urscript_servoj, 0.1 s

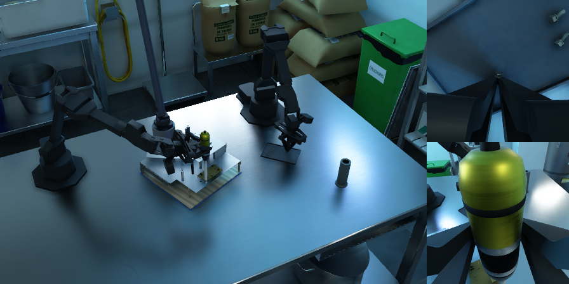R joints 39 24 81 77 46 88, 432 16 237, 5 94 -33, 100 -5 0, 34. L joints 10 3 130 0 46 112, 350 420 15, 1 0 -100, -98 -20 -1, 2. Camera 1635 -504 1308, -71 32 -63, 42 91 -1
servoj([0.6838, 0.4144, 1.4099, 1.3501, 0.7983, 1.5314]) # right
rq_move(123) # right
servoj([0.1718, 0.0517, 2.2733, -0.0046, 0.8115, 1.9466]) # left
rq_move(248) # left

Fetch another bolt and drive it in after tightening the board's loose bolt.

servoj([0.6845, 0.4144, 1.4087, 1.3470, 0.7983, 1.5332]) # right
rq_move(142) # right
rq_move(255) # left
